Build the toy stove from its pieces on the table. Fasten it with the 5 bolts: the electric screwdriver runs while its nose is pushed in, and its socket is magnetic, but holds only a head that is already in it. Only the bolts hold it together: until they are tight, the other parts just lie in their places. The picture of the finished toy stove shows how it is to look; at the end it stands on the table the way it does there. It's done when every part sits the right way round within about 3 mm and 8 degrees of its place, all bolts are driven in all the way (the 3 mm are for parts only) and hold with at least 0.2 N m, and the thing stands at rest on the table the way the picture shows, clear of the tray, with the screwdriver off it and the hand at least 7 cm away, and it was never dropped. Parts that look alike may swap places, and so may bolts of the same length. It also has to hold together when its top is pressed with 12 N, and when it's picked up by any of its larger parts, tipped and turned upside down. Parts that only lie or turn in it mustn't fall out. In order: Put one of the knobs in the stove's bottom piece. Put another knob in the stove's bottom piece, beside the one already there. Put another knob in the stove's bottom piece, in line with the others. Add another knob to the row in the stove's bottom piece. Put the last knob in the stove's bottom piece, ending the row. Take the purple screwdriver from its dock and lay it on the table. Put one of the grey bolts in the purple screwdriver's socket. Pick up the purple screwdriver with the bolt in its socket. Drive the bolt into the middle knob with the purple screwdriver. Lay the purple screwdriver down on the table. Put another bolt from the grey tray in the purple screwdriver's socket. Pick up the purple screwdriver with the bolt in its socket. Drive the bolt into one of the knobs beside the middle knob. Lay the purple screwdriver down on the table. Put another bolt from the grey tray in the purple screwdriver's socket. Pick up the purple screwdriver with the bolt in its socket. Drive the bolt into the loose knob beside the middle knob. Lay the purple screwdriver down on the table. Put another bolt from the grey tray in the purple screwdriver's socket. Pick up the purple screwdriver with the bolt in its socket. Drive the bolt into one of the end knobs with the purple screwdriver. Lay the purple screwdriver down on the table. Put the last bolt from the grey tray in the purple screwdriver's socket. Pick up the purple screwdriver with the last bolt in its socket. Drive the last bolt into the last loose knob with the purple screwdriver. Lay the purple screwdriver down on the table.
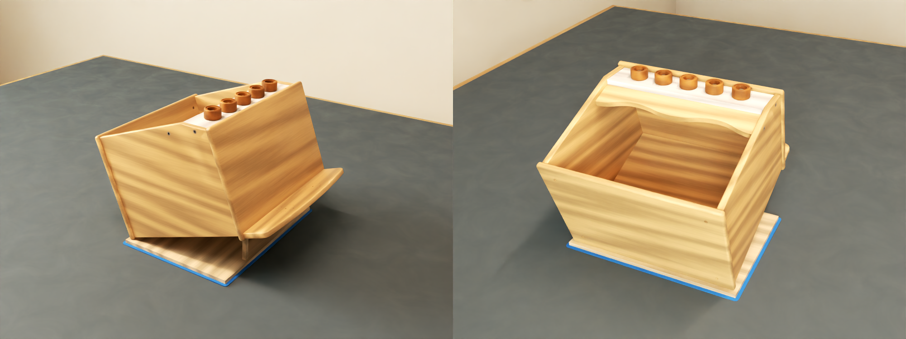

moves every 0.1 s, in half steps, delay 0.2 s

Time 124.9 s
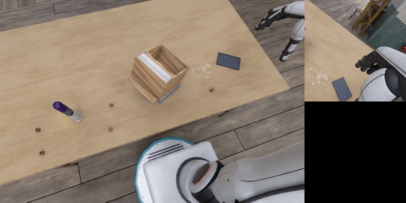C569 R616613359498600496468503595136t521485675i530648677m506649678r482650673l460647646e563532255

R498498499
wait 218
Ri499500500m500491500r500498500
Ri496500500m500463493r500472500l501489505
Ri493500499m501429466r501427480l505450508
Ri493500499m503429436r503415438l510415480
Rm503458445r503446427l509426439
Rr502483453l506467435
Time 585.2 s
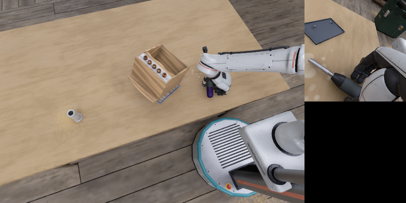C569 R584697353489599509599511500050t522531677i530602678m506602678r482603672l461605655e628574300

R503460499t500499500
R501454498
R501460498
R502476501
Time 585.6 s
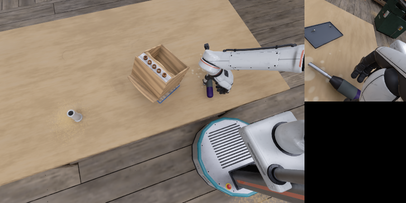C569 R584691353489599509599511500056t521528676i530605678m506605678r482606672l461608655e631572299

hold
hold
hold
R501498498
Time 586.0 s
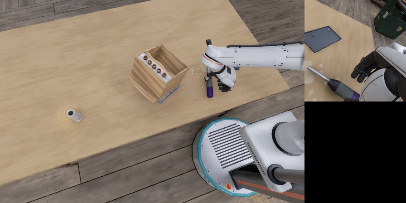C569 R584685353489599509599511499056t521528677i530605678m506605678r482606672l461608655e633571298

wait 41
Rt500496501i499506501m500496498
Rt500484502i497519502m500477484r500487496l501494499
Rt500469501i494530501m501462459r502462472l506466488
Rt500467499i493529498m502467445r503455443l510449461
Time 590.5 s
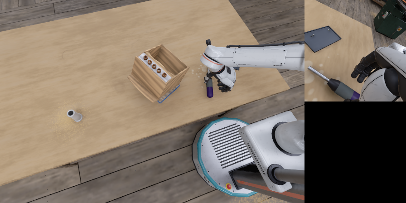C569 R584685353489599509599511499059t521525677i529609679m506602676r482605672l461608655e633571298

Rt501477497i495523495m502483454r502472436l507459439
Rt500487497m501495472r501493458l502484450
Ri499506498m501498488r501499485l500499472
Rm500500494r500500496
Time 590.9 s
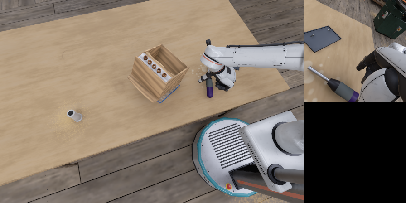C569 R584685353489599509599511499093t522489676i522645677m508562615r485558606l470554602e633571298

Rr500500497l501501496
Rt500499500r500500497
Rr500500497l500501499
hold
R503498502t500509501i500489502r500500498
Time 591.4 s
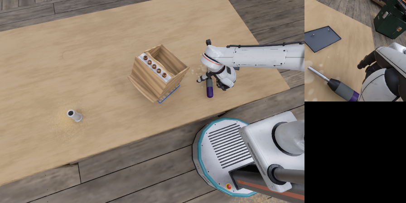C569 R584685353489599509599511499100t521484675i521649676m508562606r486558597l470555585e633571298

R508494510500506500500t500512501i500483502
R512492519500512500500t500513501i500483502
R515494526499518497500t500513500i500487500
R517498530499526497500t500513500i500488500
R517500537499532497500t500513500i500489500
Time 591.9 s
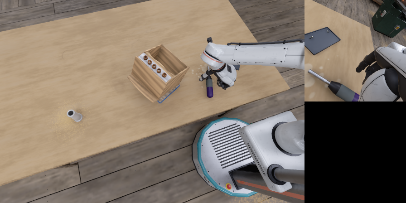C569 R585684355490599509599511495079t521496676i521632678m508562606r486558594l469556585e633571299

R521502542499538494500t500513500i500488498
R520502543499540494500t500511500i500488492
R520504543499542494500t500510496i500488484
R523504543499542497500t500509491i502489482
